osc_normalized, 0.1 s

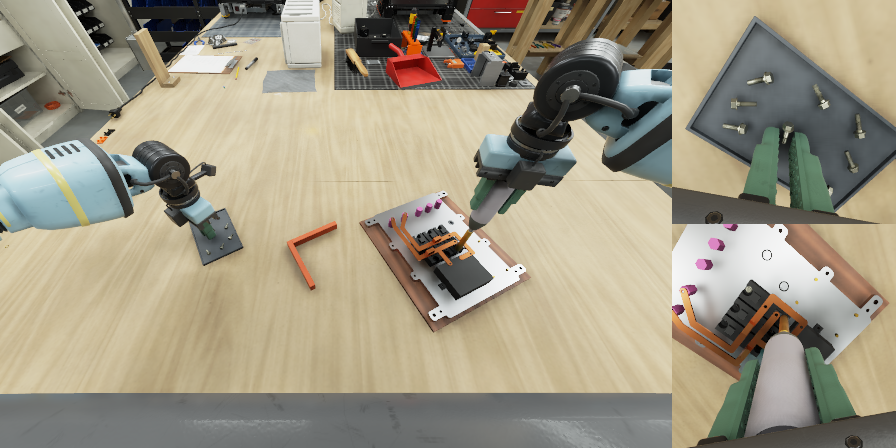R 504 -277 185, 0 0 -100, -22 -98 0, 36. L 565 318 16, 0 0 -100, -57 -82 0, 10. Base. Head 0 52. Camera 198 0 520, 61 0 -79, 0 -100 0

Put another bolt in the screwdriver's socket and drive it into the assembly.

[0.000, 0.000, 0.000, 0.000, 0.000, 0.000, 0.64, 0.002, 0.001, -0.002, 0.000, 0.000, 0.000, 0.81, 0.000, 0.000, 0.000, 0.000, 0.000]
